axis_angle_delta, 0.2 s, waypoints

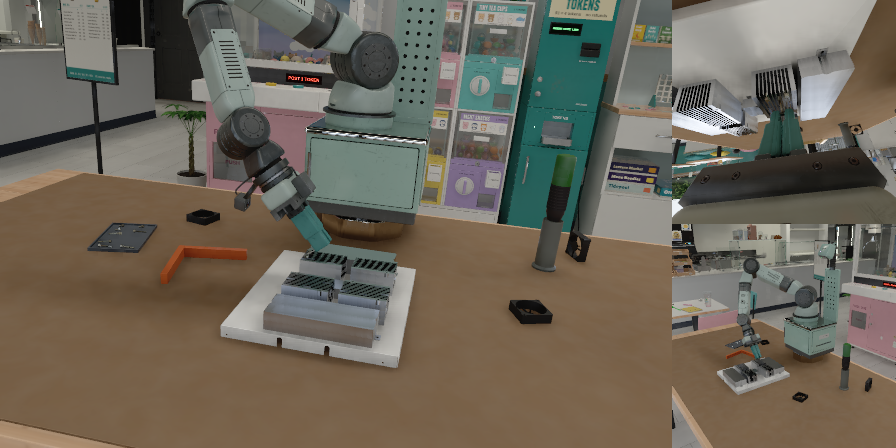R 346 -28 87, 0 64 -77, -100 0 1, 6. Camera 1210 152 428, -93 -17 -33, -20 98 7

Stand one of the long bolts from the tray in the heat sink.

position: 0.0 0.0 -0.5; gripper: 0.3
